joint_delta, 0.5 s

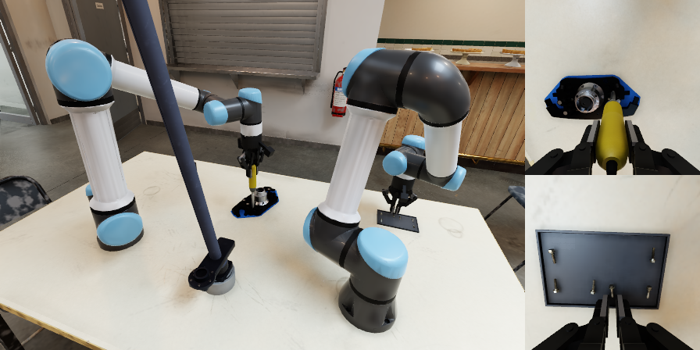R joints -28 14 125 139 90 -29, 530 -515 40, 0 0 -100, -2 100 0, 8. L joints 36 2 112 114 90 106, 363 31 193, 1 -1 -100, -94 34 -1, 29. Camera -506 -309 682, 83 28 -48, 33 -94 1

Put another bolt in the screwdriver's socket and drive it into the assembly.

R500500500500500500501 L500500508512500500491
